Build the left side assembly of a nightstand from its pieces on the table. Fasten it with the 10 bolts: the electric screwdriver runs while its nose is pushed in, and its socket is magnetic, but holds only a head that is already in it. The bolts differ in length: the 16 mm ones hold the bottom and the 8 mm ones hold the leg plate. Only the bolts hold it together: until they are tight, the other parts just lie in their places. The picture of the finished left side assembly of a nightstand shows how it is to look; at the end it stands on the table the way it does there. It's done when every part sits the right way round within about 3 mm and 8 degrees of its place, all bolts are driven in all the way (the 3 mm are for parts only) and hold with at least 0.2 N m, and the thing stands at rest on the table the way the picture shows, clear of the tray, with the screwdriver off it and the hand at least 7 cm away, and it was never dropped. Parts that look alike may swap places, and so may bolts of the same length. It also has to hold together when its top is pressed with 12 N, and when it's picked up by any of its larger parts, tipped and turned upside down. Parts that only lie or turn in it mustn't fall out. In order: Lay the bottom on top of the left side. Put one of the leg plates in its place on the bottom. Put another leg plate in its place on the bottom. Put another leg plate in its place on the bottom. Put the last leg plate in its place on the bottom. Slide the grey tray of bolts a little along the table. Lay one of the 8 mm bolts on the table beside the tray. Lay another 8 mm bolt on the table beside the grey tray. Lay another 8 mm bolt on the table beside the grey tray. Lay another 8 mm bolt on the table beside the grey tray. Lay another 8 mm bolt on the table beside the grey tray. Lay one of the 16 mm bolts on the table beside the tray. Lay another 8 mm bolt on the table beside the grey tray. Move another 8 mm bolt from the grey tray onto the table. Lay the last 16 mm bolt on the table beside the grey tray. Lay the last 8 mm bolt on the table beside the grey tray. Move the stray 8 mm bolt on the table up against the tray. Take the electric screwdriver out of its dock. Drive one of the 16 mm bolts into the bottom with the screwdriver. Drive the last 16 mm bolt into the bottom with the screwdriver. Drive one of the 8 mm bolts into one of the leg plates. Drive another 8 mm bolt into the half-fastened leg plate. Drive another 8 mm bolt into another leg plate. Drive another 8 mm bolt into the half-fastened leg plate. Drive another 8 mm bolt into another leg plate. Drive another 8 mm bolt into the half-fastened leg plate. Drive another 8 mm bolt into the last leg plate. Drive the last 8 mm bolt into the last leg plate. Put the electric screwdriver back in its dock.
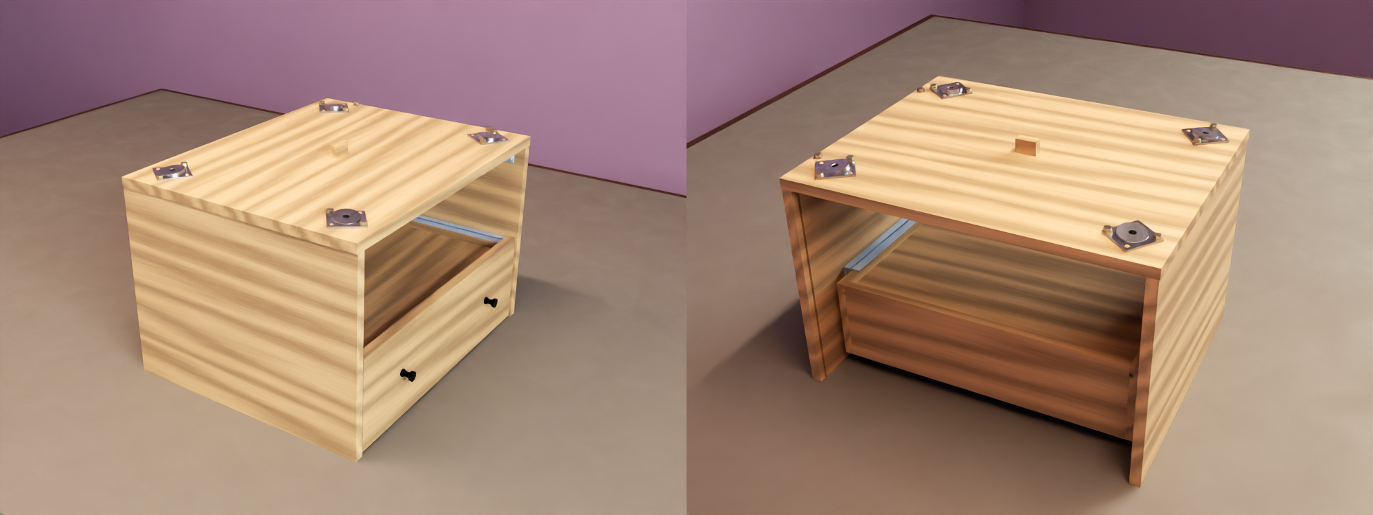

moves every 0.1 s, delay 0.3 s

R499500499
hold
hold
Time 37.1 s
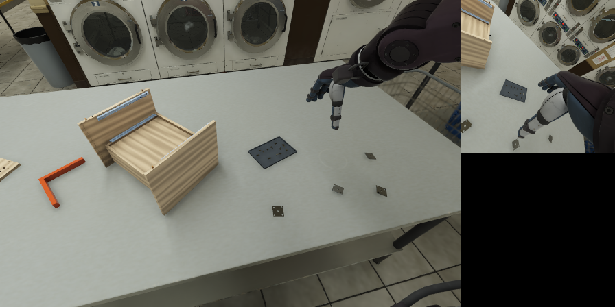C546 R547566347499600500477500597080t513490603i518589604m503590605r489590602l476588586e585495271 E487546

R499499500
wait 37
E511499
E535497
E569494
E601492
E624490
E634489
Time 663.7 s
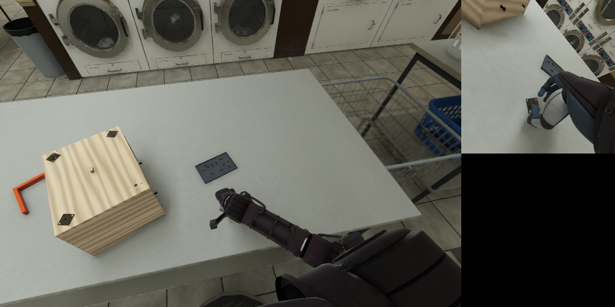C551 R492675333499600500458500591011t514522590i514556591m506536562r492534555l482533550e558619274 E474551

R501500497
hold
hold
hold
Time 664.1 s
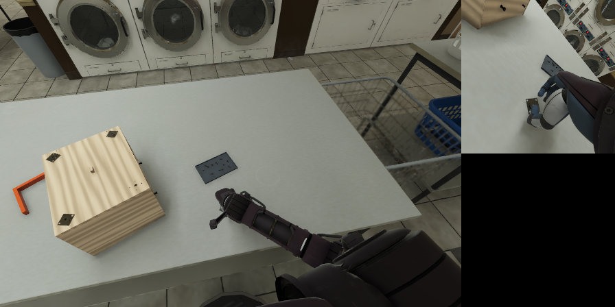C551 R492675333499600500458500591011t514522590i514556591m506536562r492534555l482533550e558619274 E474551

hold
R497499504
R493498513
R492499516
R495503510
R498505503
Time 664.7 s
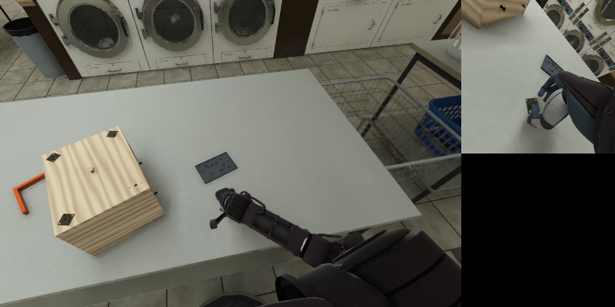C551 R492675333499600500458500591011t514522590i514556591m506536562r492534555l482533550e557619275 E474551

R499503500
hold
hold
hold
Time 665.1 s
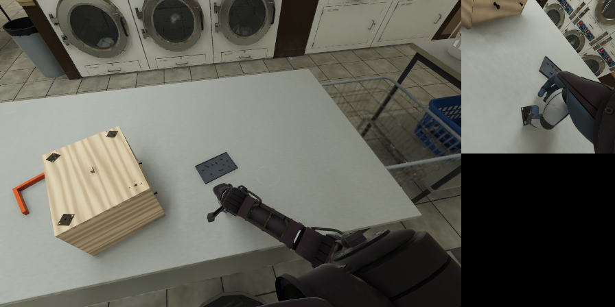C551 R490676338499600500458500591011t514522590i514556591m506536562r492534555l482533550e554619278 E474551

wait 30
R499499499
R499489499
R500476500
R500478500
R500490500
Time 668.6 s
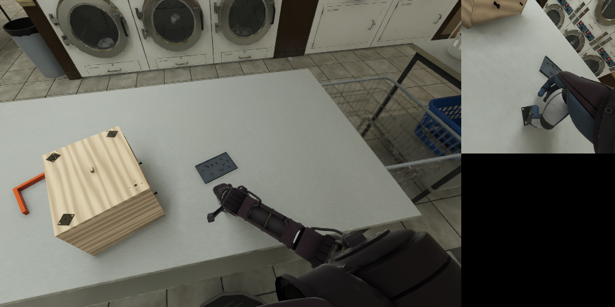C551 R490676338499600500458500591011t514522590i514556591m506536562r492534555l482533550e554620278 E474551

R499498500
hold
hold
hold
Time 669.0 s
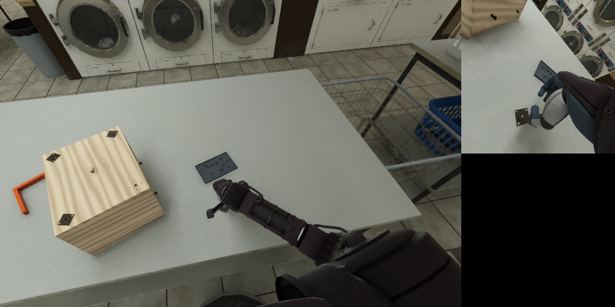C551 R490669338499600500458500591011t514522590i514556591m506536562r492534555l482533550e556619279 E474551

B498502500
B490508500
B478518500
B468527501
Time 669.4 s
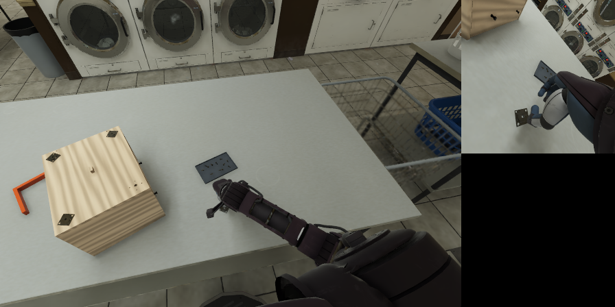C551 R490669338499600500458500591011t514522590i514556591m506536562r492534555l482533550e556619279 E474551

B462532501
B460532501
B464529500
B474522500
